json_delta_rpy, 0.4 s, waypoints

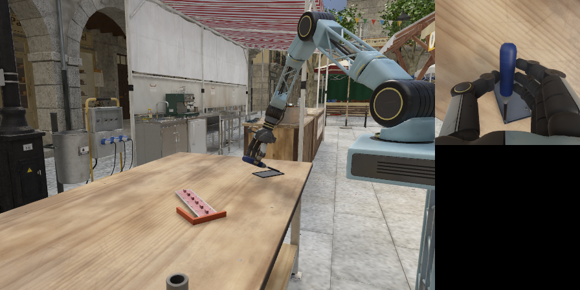R 692 -371 846, 28 25 -93, 67 -74 0, 25, tips 0 -26 175, 30 22 178, 0 22 178, -30 22 178. Base. Camera 81 1012 1177, 51 -84 -16, -85 -52 0

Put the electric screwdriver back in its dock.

{"arm": {"position": {"x": 1.5, "y": 0.8, "z": 1.6}, "grip": 0.07, "thumb": {"thumb_x": 0.0, "thumb_y": 24.5, "thumb_z": -9.5}, "index": {"index_x": 0.0, "index_y": -14.0, "index_z": -5.0}, "middle": {"middle_x": 0.0, "middle_y": -13.0, "middle_z": -4.7}, "ring": {"ring_x": 0.0, "ring_y": -16.9, "ring_z": -6.6}}, "base": {"forward": 0.1, "left": 0.0, "turn_left": 0.0}}
